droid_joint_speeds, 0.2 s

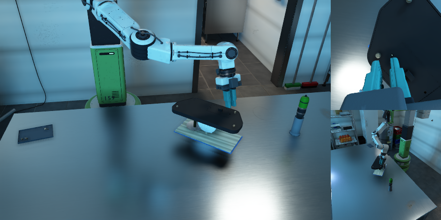R joints -24 71 -81 61 -129 80 -111, 714 536 170, 32 12 -94, 30 -95 -2, 15. Torso joints 497. Base. Camera 1736 108 844, -83 12 -55, 14 99 0

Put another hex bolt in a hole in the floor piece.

[0.67, -0.19, 0.00, 1.10, -0.17, 0.27, 0.56, 0.79, 0.006, 0.000, 0.000, 0.00]
